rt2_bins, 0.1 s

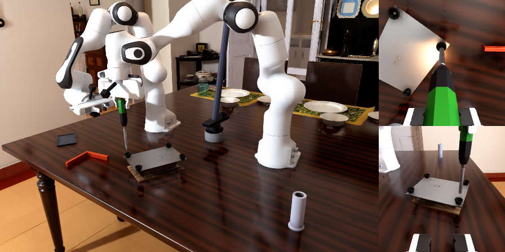R 416 -356 207, 3 99 -10, 100 -3 0, 20. L 482 -119 283, 3 1 -100, 22 -97 0, 28. Camera 1250 854 632, -73 -59 -35, -63 78 -2

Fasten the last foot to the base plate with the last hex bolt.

0 128 128 128 128 128 128 192 128 128 123 128 128 128 255
